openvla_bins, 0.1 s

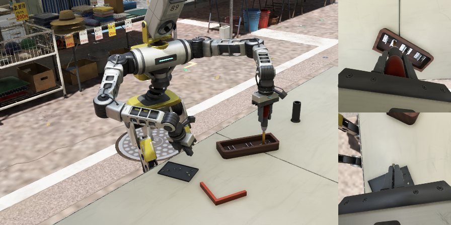R 86 169 1601, 39 64 67, 77 17 -61, 2. L 417 24 1663, 7 90 43, -88 26 -40, 35. Base. Camera 930, -6 -90 -43

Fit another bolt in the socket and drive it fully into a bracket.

139 120 133 144 137 119 10 128 128 128 128 128 128 57 128 128 128
